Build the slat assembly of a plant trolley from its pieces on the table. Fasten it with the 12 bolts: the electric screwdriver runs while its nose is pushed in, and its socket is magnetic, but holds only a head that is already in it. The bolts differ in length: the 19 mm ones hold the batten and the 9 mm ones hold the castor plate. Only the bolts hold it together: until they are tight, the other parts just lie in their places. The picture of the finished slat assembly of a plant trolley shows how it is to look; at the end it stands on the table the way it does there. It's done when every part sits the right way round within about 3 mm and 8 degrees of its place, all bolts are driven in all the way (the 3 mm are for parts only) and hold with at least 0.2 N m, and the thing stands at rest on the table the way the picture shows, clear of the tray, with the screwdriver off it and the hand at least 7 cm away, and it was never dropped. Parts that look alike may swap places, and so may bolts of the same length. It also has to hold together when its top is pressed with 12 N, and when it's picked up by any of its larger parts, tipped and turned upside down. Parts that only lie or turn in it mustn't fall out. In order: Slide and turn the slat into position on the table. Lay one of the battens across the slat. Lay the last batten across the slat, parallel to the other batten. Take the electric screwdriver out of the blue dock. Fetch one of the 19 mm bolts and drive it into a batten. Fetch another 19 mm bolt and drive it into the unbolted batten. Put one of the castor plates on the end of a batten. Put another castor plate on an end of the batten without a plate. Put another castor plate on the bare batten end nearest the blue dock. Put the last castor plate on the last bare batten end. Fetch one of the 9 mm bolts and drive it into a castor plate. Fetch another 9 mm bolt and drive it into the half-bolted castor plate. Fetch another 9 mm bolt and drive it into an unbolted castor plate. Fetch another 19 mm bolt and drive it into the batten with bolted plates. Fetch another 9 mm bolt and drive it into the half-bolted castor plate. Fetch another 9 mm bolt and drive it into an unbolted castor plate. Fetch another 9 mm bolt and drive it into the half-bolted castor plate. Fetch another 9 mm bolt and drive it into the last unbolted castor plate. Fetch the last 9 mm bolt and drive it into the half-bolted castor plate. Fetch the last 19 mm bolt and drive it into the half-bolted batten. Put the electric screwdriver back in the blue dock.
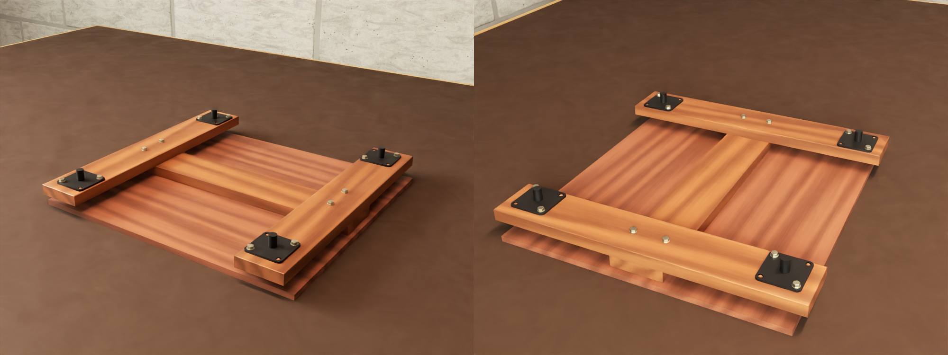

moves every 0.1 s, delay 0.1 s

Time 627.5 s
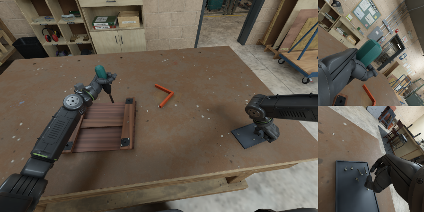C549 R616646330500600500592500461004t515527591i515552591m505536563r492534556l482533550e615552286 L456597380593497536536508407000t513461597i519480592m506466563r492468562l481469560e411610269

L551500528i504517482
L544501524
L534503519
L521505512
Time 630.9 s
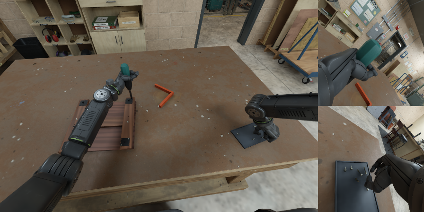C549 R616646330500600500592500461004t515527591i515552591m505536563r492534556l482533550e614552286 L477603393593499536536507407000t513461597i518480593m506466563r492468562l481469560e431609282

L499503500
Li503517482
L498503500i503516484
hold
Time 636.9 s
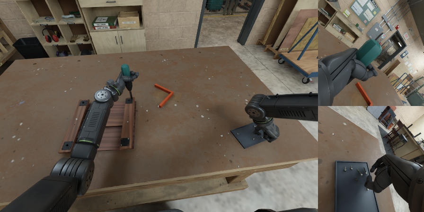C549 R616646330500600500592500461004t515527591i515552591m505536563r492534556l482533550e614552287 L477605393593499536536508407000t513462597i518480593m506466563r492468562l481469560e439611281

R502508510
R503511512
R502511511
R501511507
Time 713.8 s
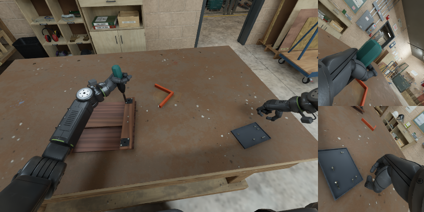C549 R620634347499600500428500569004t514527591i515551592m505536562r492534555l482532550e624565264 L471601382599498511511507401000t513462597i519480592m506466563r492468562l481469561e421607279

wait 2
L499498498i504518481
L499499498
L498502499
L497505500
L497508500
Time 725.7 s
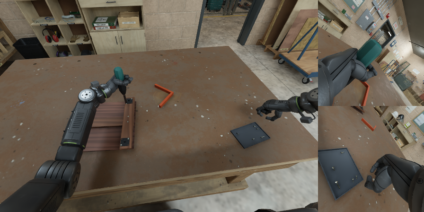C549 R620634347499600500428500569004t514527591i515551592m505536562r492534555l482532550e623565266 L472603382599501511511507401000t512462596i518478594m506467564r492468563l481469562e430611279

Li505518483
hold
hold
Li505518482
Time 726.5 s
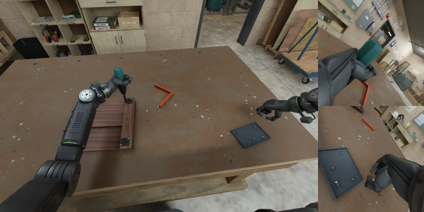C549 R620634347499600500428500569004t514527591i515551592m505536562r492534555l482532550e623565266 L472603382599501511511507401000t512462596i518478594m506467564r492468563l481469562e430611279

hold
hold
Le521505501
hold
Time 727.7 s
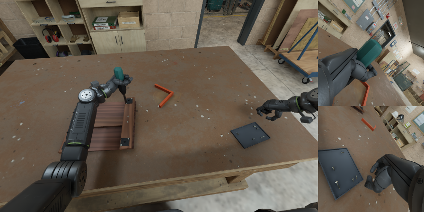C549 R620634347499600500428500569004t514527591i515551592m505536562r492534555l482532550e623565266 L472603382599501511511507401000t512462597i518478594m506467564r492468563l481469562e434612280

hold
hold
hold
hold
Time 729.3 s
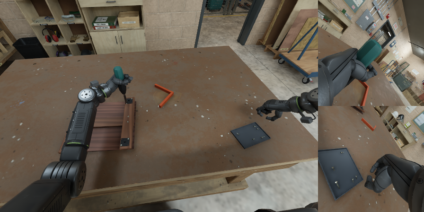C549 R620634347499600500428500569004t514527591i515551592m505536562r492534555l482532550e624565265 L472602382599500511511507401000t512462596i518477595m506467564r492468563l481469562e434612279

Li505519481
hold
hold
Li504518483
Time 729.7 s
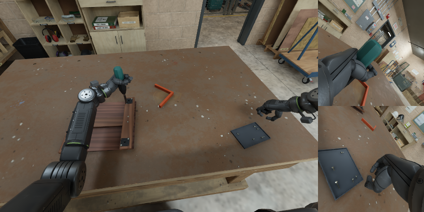C549 R620634347499600500428500569004t514527591i515551592m505536562r492534555l482532550e624565265 L472602382599500511511507401000t512462596i518478594m506467564r492468563l481469562e434612279

hold
hold
Li505519481
hold
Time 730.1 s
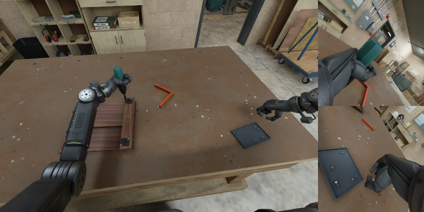C549 R620634347499600500428500569004t514527591i515551592m505536562r492534555l482532550e624565265 L472602382599500511511507401000t512462596i518477595m506467564r492468563l481469562e434612279

hold
Li505518482
Li504518483
hold
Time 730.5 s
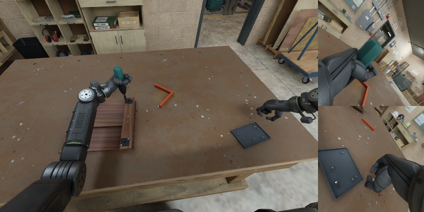C549 R620634347499600500428500569004t514527591i515551592m505536562r492534555l482532550e624565265 L472602382599500511511507401000t512462596i518478594m506467564r492468563l481469562e434612279

hold
Li505519481
hold
hold
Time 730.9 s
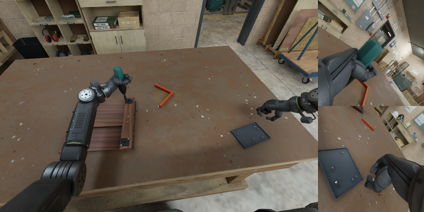C549 R620634347499600500428500569004t514527591i515551592m505536562r492534555l482532550e624565265 L472602382599500511511507401000t512462596i518477595m506467564r492468563l481469562e434612279

Li505518482
hold
Li504518483
hold
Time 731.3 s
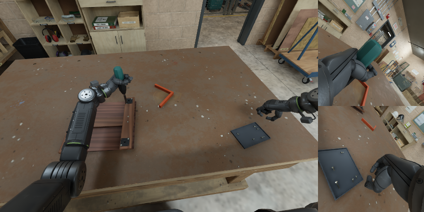C549 R620634347499600500428500569004t514527591i515551592m505536562r492534555l482532550e624565265 L472602382599500511511507401000t512462596i518478594m506467564r492468563l481469562e434612279

hold
Li505519481
hold
hold
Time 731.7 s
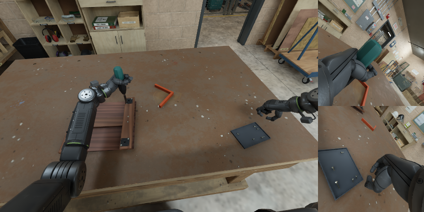C549 R620634347499600500428500569004t514527591i515551592m505536562r492534555l482532550e624565265 L472602382599500511511507401000t512462596i518477595m506467564r492468563l481469562e434612279

hold
Li505518482
Li504518483
hold
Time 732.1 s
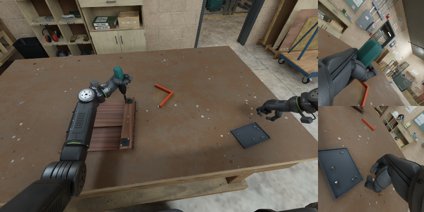C549 R620634347499600500428500569004t514527591i515551592m505536562r492534555l482532550e624565265 L472602382599500511511507401000t512462596i518478594m506467564r492468563l481469562e434612279

hold
Li505519480
hold
Li505519481
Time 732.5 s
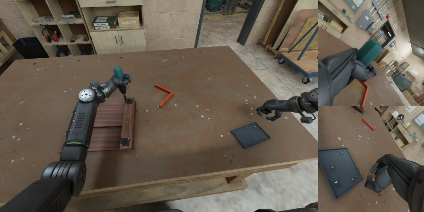C549 R620634347499600500428500569004t514527591i515551592m505536562r492534555l482532550e624565265 L472602382599500511511507401000t512462597i518478594m506467564r492468563l481469562e434612279

Li504517484
Li504516485
Li505518482
hold
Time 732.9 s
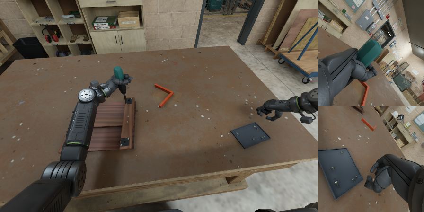C549 R620634347499600500428500569004t514527591i515551592m505536562r492534555l482532550e624565265 L472602382599500511511507401000t511462597i518477595m506467564r492468563l481469562e434612279

hold
hold
Li504518483
hold
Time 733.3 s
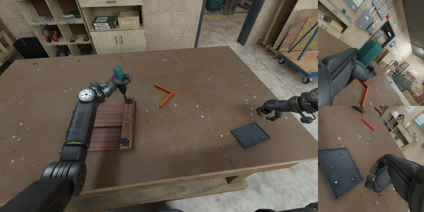C549 R620634347499600500428500569004t514527591i515551592m505536562r492534555l482532550e624565265 L472602382599500511511507401000t512462597i518478594m506467564r492468563l481469562e434612279

hold
Li505519481
hold
hold
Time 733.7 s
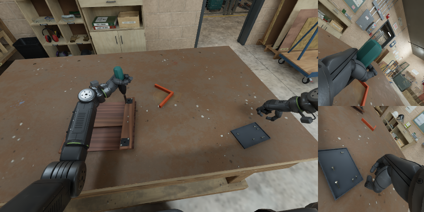C549 R620634347499600500428500569004t514527591i515551592m505536562r492534555l482532550e624565265 L472602382599500511511507401000t511462597i518477595m506467564r492468563l481469562e434612279

hold
hold
Li504518483
hold
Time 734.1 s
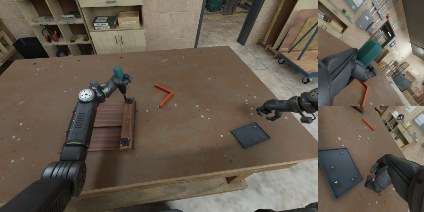C549 R620634347499600500428500569004t514527591i515551592m505536562r492534555l482532550e624565265 L472602382599500511511507401000t511462597i518478594m506467564r492468563l481469562e434612279

hold
Li505519480
hold
Li505519481
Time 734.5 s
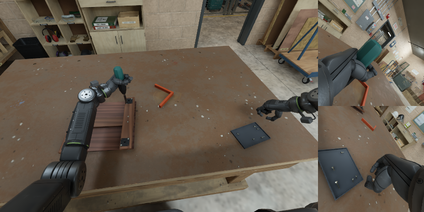C549 R620634347499600500428500569004t514527591i515551592m505536562r492534555l482532550e624565265 L472602382599500511511507401000t511462597i518478594m506467564r492468563l481469562e434612279

Li504517484
Lt505483493
Li504518482
Li505519481
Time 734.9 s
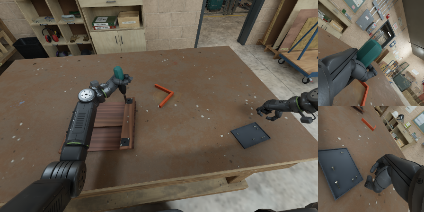C549 R620634347499600500428500569004t514527591i515551592m505536562r492534555l482532550e624565265 L472602382599500511511507401000t511462597i518477595m506467564r492468563l481469562e434612279

hold
Li505518482
hold
hold
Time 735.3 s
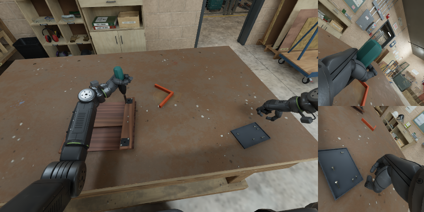C549 R620634347499600500428500569004t514527591i515551592m505536562r492534555l482532550e624565265 L472602382599500511511507401000t512462597i518478594m506467564r492468563l481469562e434612279

Li504518483
hold
hold
Li505519481
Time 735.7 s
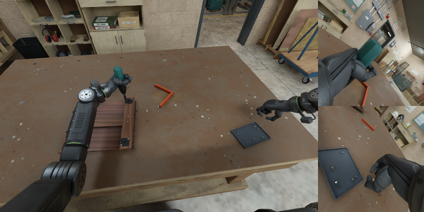C549 R620634347499600500428500569004t514527591i515551592m505536562r492534555l482532550e624565265 L472602382599500511511507401000t511462597i518477595m506467564r492468563l481469562e434612279

hold
hold
hold
Li504518482
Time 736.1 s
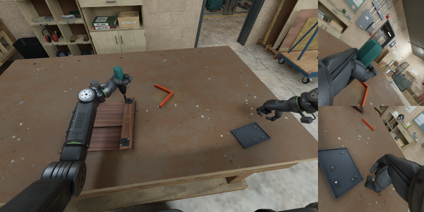C549 R620634347499600500428500569004t514527591i515551592m505536562r492534555l482532550e624565265 L472602382599500511511507401000t512462597i518478594m506467564r492468563l481469562e434612279

Li504518483
hold
hold
Li505519480
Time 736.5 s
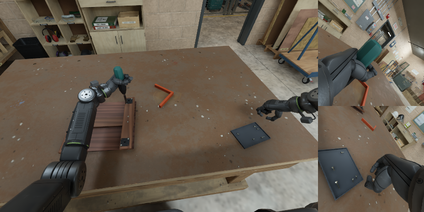C549 R620634347499600500428500569004t514527591i515551592m505536562r492534555l482532550e624565265 L472602382599500511511507401000t511462597i518477595m506467564r492468563l481469562e434612279

hold
Li505519481
Li504517484
hold
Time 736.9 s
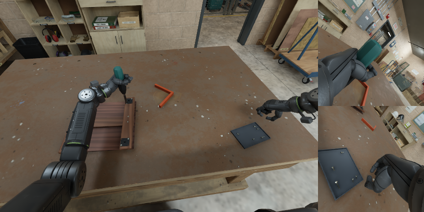C549 R620634347499600500428500569004t514527591i515551592m505536562r492534555l482532550e624565265 L472602382599500511511507401000t512462597i518478594m506467564r492468563l481469562e434612279

Li504518482
Li505519481
hold
L499500499i504518482
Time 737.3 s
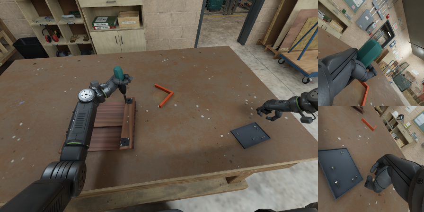C549 R620634347499600500428500569004t514527591i515551592m505536562r492534555l482532550e624565265 L472602382599500511511507401000t512462597i518478594m506467564r492468563l481469562e434612279

L499497498e498499500
L499494498
L497493500501500499500e493497502
L495494501501500498500i504518483
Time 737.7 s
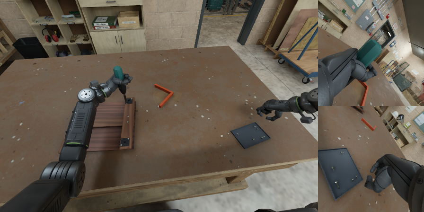C549 R620634347499600500428500569004t514527591i515551592m505536562r492534555l482532550e624565265 L472602382599500511511507401000t511462597i518478594m506467564r492468563l481469562e433612279

L495494501
hold
Li505519480
hold
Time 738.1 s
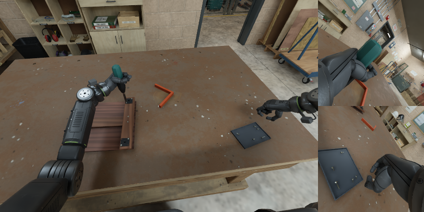C549 R620634347499600500428500569004t514527591i515551592m505536562r492534555l482532550e624565264 L471600382599498511511507401000t511462597i518477595m506467564r492468563l481469562e432611279

Li505519481
Li504517484
hold
Li504518482
Li505519481
hold
Li504518482
hold
hold
Li504518483
hold
hold
Li505519481
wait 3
Li504518482
Li504518483
hold
hold
Li505519480
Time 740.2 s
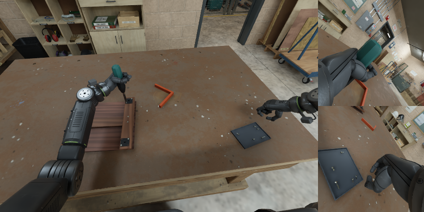C549 R620634347499600500428500569004t514527591i515551592m505536562r492534555l482532550e624565264 L471600382599497511511507401000t511462597i518478594m506467564r492468563l481469562e432611279

hold
Li505519481
Li504517484
hold
Lt506483493
Li505519481
hold
hold
hold
Li504518482
Li504518483
hold
hold
Li505519480
hold
Li505519481
Li504517484
hold
hold
Li505519481
hold
hold
hold
Li504518482
Li504518483
hold
hold
Li505519481
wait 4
Li504518483
hold
hold
Li505519480
L500499499500500502500
L500499500i505519481
Li504517484
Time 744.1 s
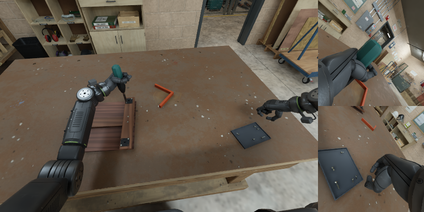C549 R620634347499600500428500569004t514527591i515551592m505536562r492534555l482532550e624565264 L471601382599498511511507401000t512463597i518478594m506467564r492468563l481469562e432611279

L499498500500500502500
Li504518482
hold
hold
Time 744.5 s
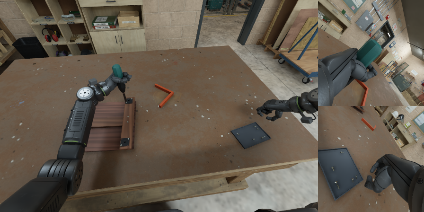C549 R620634347499600500428500569004t514527591i515551592m505536562r492534555l482532550e624565264 L471601383599499511511508401000t511463597i518477595m506467564r492468563l481469562e432610280

hold
Li504518483
L499501498
L499504498
L499507498i505519481
L499508499
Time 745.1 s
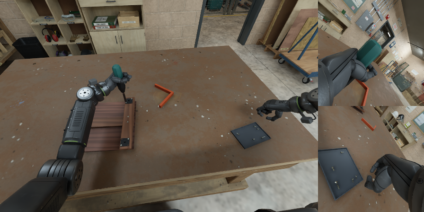C549 R620634347499600500428500569004t514527591i515551592m505536562r492534555l482532550e624565264 L471601383599499511511508401000t511463597i518477595m506467564r492468563l481469562e432610279

L500509499
L501510499
L501511499i504518482
Li504518483
